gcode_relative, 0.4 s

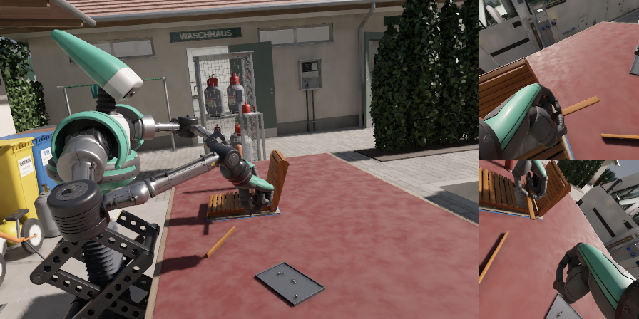R 489 -302 123, 1 0 -100, 77 63 1, 0, tips 17 41 106, 20 49 107, 7 45 64, -10 42 57, -22 41 52. L 507 -48 110, -5 -35 -94, -99 16 0, 2, tips 18 -33 107, 19 -57 108, 7 -44 67, -10 -41 59, -21 -40 54. Base. Camera 359 -1144 481, 12 97 -22, 99 -14 -9

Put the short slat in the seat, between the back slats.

T2 G91 G1 X6.2 Y82.3 Z-5.5 A1.2 B-0.5 C2.0 S0.0
